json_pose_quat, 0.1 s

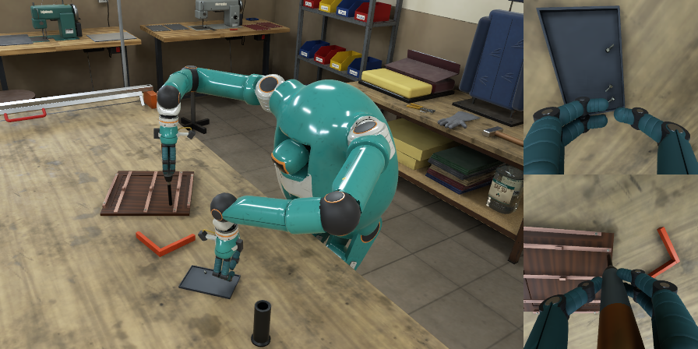R 438 -262 175, 7 5 -100, 36 93 7, 19, tips 0 -18 144, 12 16 145, -12 20 146. L 434 145 36, -13 -9 -99, -82 -55 16, 7, tips 0 13 129, 12 -11 131, -12 -11 131. Base. Camera 951 1043 890, -49 -73 -47, -84 54 5
{"right": {"position": [0.438, -0.262, 0.175], "rotation": [0.029, 0.186, 0.982, 0.030], "gripper": 0.019, "thumb": [0.000, -0.018, 0.144], "index": [0.012, 0.016, 0.145], "middle": [-0.012, 0.020, 0.146]}, "left": {"position": [0.434, 0.145, 0.036], "rotation": [0.073, 0.880, -0.468, -0.037], "gripper": 0.007, "thumb": [0.000, 0.013, 0.129], "index": [0.012, -0.011, 0.131], "middle": [-0.012, -0.011, 0.131]}, "base": [0.000, 0.000, 0.000]}

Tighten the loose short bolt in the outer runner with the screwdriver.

{"right": {"position": [0.433, -0.256, 0.175], "rotation": [0.033, 0.184, 0.982, 0.021], "gripper": 0.004, "thumb": [0.000, 0.009, 0.129], "index": [0.012, -0.005, 0.135], "middle": [-0.012, -0.004, 0.137]}, "left": {"position": [0.434, 0.144, 0.035], "middle": [-0.012, -0.011, 0.130]}}
